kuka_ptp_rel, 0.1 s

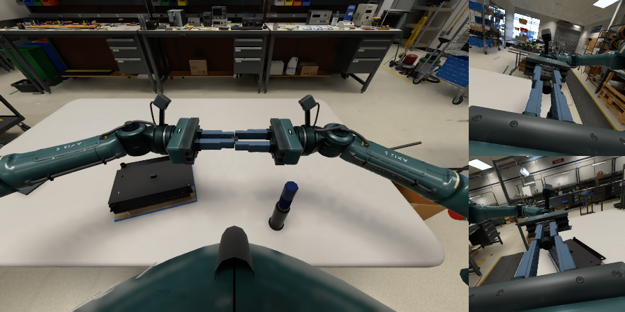R joints 55 52 -64 115 -29 33 -79, 399 -13 1051, 0 100 0, 100 0 0, 28. L joints 69 55 -80 115 -12 30 -93, 400 12 1052, 0 -100 0, -100 0 0, 15. Torso joints 359. Base. Head 0 45. Camera 111 0 1290, 71 0 -71, 0 -100 0

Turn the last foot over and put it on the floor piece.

R: PTP_REL {A1 -0.29, A2 0.43, A3 0.36, A4 0.01, A5 0.26, A6 0.44, A7 -0.22}
L: PTP_REL {A1 -0.06, A2 0.16, A3 0.07, A4 0.00, A5 0.03, A6 0.16, A7 -0.03}
L: GRIP(0.4)
